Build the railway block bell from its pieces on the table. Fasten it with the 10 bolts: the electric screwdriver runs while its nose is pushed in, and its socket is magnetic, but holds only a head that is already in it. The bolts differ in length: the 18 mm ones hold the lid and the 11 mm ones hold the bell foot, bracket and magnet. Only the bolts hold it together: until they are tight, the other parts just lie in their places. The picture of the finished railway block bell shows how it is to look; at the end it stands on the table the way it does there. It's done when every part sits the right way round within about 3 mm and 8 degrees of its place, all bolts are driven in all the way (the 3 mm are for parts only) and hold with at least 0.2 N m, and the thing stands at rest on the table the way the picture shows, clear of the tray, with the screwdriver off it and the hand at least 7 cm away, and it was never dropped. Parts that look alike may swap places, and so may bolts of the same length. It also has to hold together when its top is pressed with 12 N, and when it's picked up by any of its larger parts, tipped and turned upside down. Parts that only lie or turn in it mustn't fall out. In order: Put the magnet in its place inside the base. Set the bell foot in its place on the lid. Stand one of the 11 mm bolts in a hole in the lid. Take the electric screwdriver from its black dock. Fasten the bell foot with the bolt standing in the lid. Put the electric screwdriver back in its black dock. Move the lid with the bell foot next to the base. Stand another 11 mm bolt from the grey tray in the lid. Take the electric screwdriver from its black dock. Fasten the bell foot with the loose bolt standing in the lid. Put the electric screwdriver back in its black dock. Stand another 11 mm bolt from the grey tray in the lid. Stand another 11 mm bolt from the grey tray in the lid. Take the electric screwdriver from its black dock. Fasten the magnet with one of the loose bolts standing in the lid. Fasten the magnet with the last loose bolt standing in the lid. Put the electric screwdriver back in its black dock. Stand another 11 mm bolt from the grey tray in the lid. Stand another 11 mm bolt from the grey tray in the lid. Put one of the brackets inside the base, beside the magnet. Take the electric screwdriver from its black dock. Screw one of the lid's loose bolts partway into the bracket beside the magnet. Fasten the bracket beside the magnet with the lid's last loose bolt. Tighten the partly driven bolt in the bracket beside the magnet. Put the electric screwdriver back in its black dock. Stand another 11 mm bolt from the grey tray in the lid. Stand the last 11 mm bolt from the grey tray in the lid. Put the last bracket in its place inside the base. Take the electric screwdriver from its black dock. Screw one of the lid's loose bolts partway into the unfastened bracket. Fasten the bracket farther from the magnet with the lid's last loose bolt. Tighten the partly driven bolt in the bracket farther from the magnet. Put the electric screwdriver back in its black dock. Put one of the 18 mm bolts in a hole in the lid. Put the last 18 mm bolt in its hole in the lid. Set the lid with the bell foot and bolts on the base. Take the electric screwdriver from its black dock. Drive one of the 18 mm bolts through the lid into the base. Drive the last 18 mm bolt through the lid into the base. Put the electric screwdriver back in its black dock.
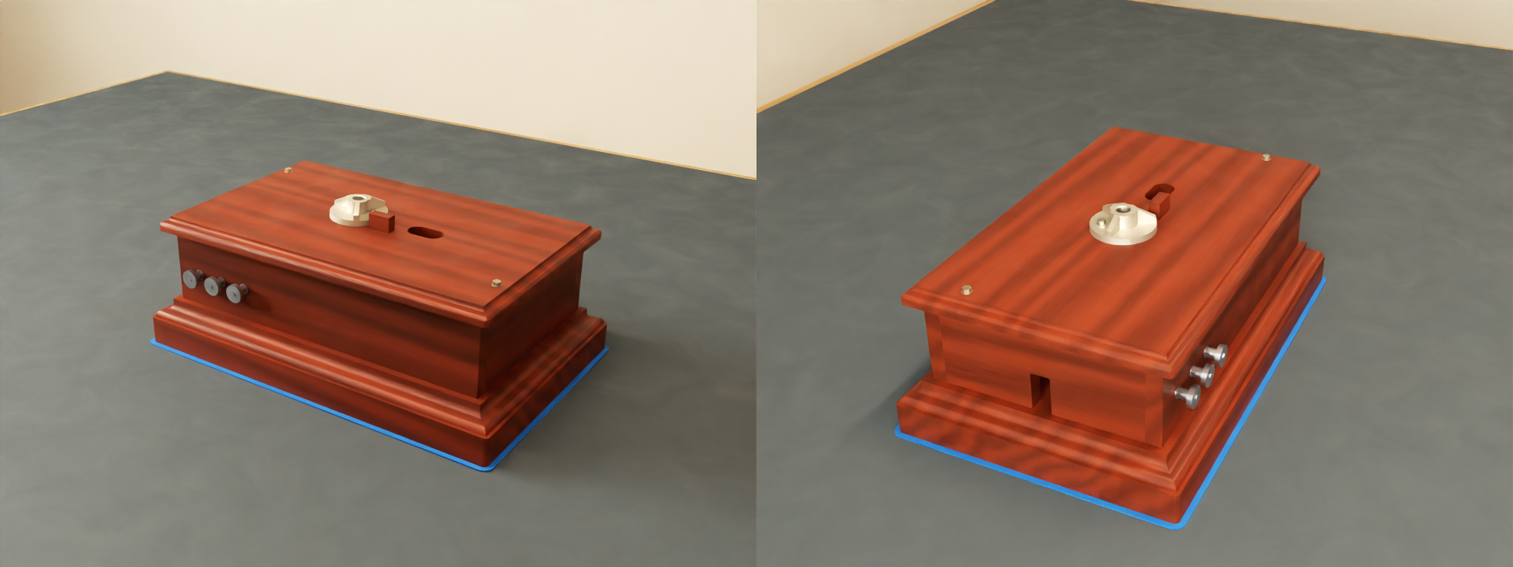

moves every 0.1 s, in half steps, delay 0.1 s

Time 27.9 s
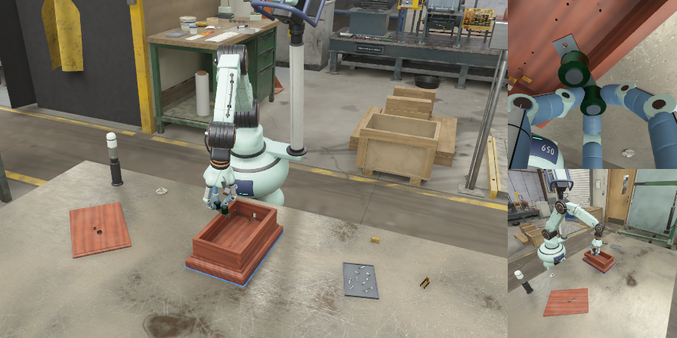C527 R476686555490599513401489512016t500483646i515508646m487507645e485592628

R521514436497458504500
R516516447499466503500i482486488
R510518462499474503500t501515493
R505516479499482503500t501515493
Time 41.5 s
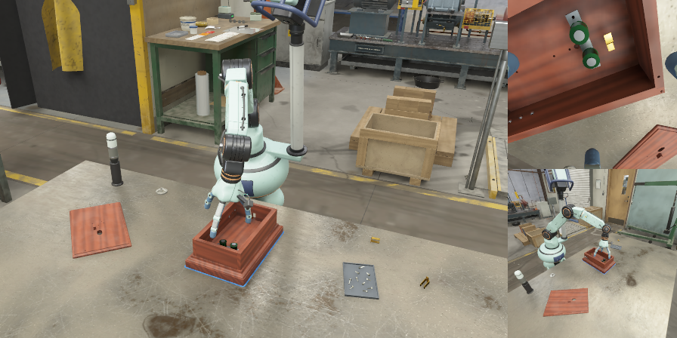C527 R478689546484598506403485480138t500423647i567538647m433538647e487594625

R446482583496514497500t500504501i494496502m506497502
R442486585498514496500t500511502i484491503m515491503
R442490585499514498500t500515502i478487502m522487502
R442492585499516498500t500518502i476486501m524486501
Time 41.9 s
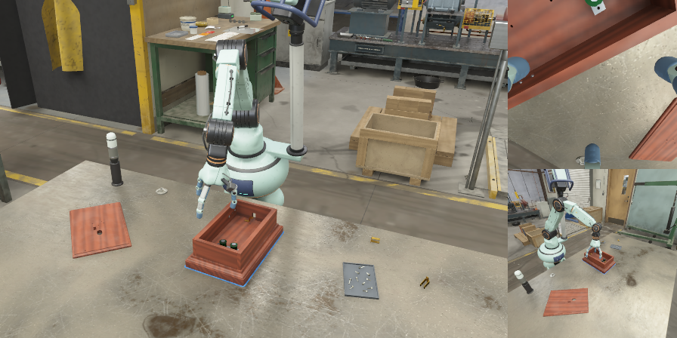C527 R466686564487599505401487490113t500434648i555531649m445532649e482582640

R447492585498516496500t500518499i477487497m523487497
R445496586498516496500t500518497i481490495m519489495
R440500586498516496500t500521494i481489492m519489492
R442504585498516496500t500517495
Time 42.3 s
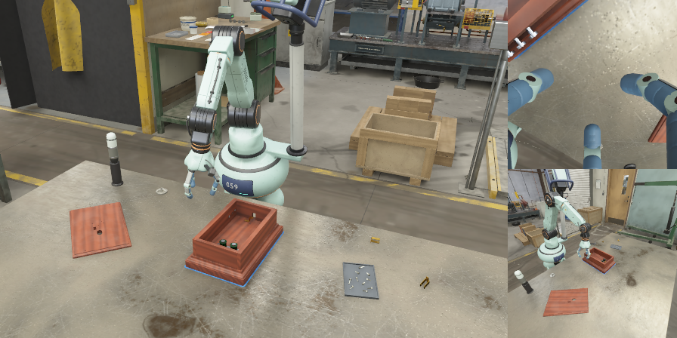C527 R454685583490599504401490503055t500457647i528516646m472516646e479575653

R443508587496518497500t500518494i486492492m514492493
R444512584497518499500t500511495i492495494m508495495
R442516585499516498500t500491500i506504492m494503492
R442524581500516496500t500490496i515509496m486508495
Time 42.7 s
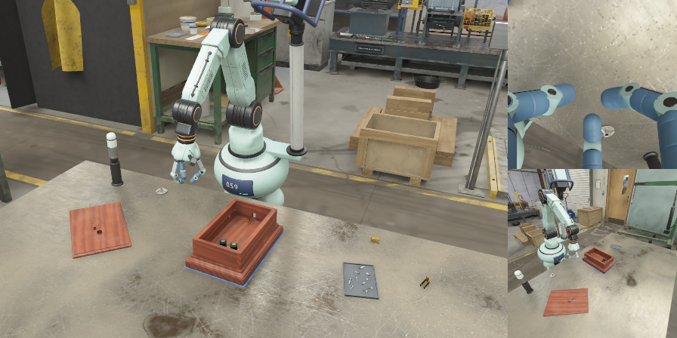C527 R441687602493600502402493516020t500477640i513507637m486508638e478571663

R445530577498516496500t500492495
R445536577499516498500t500499494
R446538579499516498500
R447544578499514498500
